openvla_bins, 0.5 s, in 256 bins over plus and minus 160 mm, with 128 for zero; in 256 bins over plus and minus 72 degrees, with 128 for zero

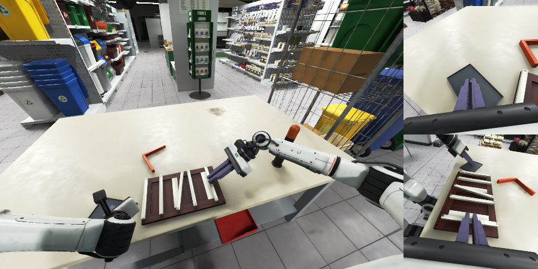R 40 188 574, -72 64 26, -25 -60 76, 8. L -330 277 490, -58 24 78, 63 -47 62, 6. Base. Head -16 38. Camera 540, 0 -79 -61

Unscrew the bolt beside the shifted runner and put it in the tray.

128 128 128 128 128 128 57 128 128 128 128 128 128 42 128 128 128 128 128
